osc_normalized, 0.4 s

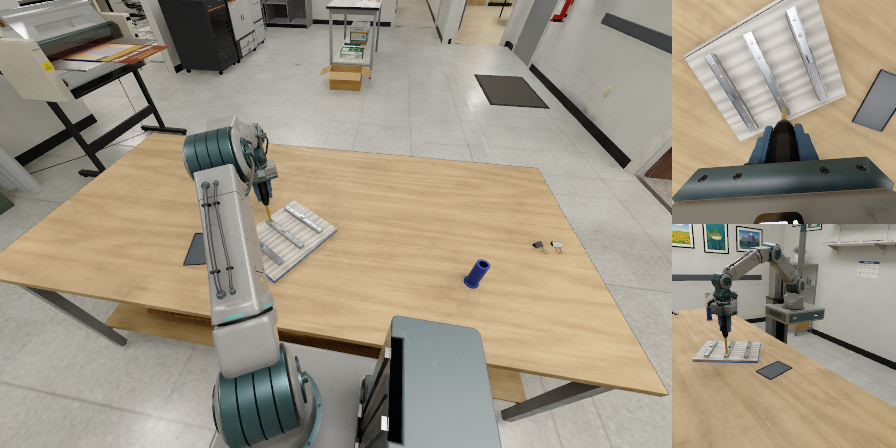R 312 -598 160, -1 3 -100, 79 62 1, 29. Base. Head -80 47. Camera -63 72 785, 12 -67 -73, -98 -17 0

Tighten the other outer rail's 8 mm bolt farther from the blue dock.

[-0.003, -0.003, 0.035, 0.000, 0.000, 0.000, 0.65, 0.000, 0.000, 0.000, 0.000, 0.000]
